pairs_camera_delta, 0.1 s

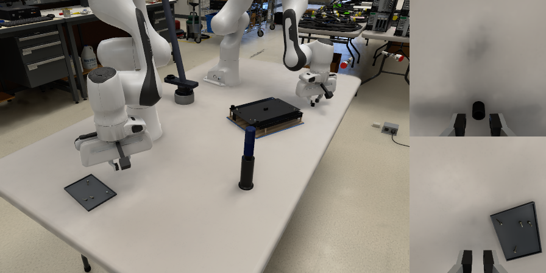R -251 85 875, 1 86 51, -89 25 -39, 13. L 530 -175 1433, 1 86 51, -95 16 -25, 29. Camera 1375, -1 -86 -51

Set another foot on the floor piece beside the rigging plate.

R: position x=-53 y=+4 z=-4 rotation rx=+0.0 ry=+0.0 rz=+0.6 | L: position x=+0 y=+0 z=+0
